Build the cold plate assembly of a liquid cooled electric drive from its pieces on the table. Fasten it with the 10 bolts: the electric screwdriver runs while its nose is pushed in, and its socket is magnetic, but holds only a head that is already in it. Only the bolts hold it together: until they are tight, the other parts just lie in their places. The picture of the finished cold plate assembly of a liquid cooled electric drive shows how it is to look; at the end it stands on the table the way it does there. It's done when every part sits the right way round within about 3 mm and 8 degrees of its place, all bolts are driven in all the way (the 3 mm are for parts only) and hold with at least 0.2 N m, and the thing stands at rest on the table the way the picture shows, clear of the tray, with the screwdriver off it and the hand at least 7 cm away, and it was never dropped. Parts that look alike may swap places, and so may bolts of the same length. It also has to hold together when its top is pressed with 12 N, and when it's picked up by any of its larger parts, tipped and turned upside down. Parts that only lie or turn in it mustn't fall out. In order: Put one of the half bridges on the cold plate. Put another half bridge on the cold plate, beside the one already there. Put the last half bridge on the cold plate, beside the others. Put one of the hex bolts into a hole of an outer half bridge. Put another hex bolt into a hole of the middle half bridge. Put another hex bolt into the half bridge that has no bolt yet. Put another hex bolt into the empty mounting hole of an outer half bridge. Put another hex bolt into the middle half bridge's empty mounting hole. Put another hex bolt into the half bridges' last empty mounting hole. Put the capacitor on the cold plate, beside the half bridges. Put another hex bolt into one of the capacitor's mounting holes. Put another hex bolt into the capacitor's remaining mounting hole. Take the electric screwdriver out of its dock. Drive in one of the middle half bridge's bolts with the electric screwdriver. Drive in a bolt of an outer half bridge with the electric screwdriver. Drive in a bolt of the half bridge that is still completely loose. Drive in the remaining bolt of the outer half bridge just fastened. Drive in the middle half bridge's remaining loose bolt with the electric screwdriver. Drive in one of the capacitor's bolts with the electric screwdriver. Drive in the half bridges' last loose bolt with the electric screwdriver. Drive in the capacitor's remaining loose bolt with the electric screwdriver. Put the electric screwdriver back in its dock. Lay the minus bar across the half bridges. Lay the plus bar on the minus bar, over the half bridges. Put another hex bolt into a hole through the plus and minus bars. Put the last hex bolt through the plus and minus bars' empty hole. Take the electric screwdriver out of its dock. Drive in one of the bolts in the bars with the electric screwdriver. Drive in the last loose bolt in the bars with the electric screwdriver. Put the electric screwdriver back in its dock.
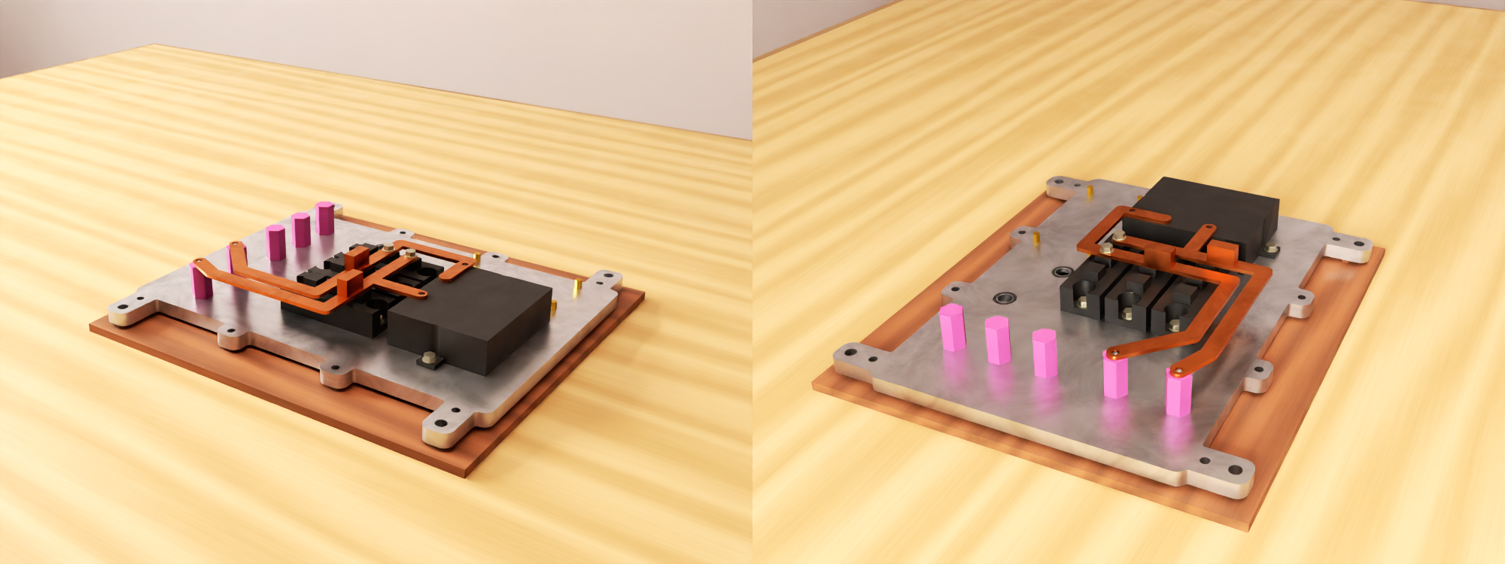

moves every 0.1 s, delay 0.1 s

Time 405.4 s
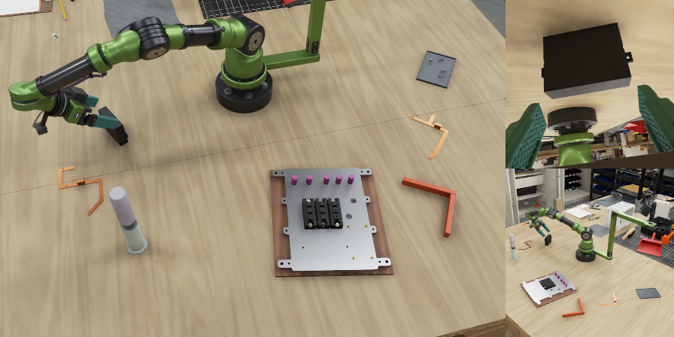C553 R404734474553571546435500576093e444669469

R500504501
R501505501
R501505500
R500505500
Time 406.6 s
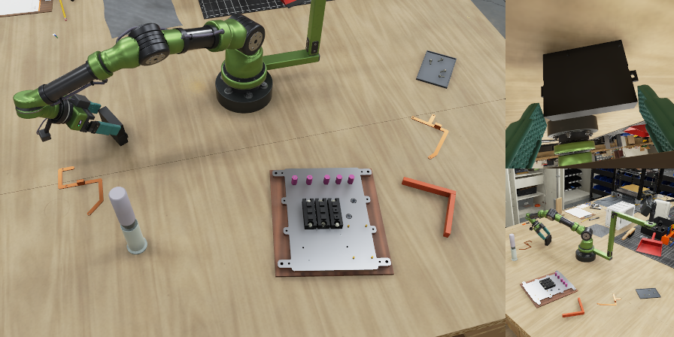C553 R404740474553571546435500576093e443673468

R500505500
R500506500
R500506500
R500506500
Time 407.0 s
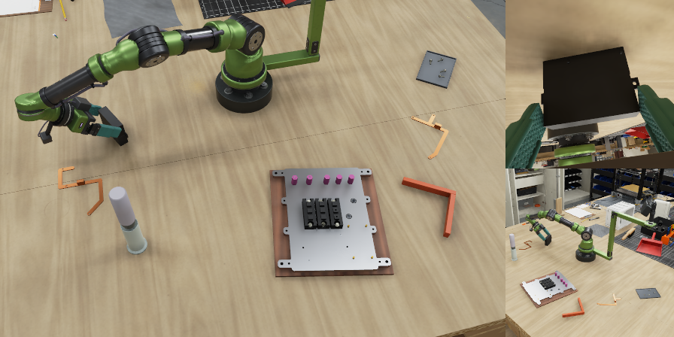C553 R404743474553571546435500576093e443674467

R500506500e501507495
R500506500
R500507500e502508494
R500507500
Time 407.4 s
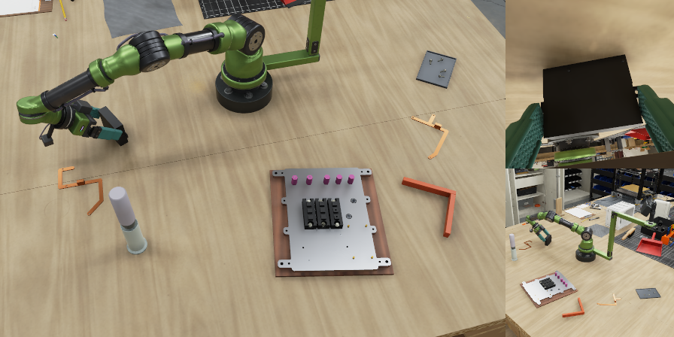C553 R404746474553571546435500576093e443677465

R500506500
R500505500
R500506500
R500505500
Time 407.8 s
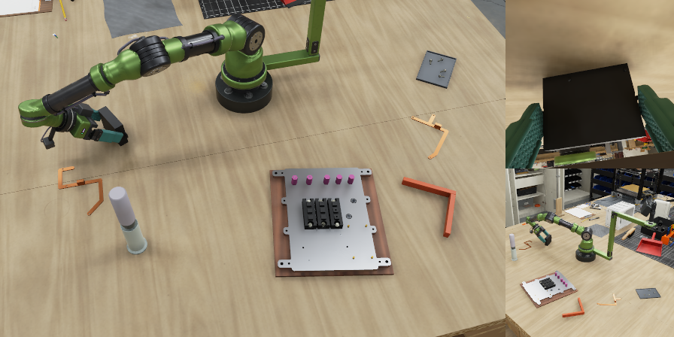C553 R404748474553571546435500576093e443678465

R500504500
hold
R500501500
hold
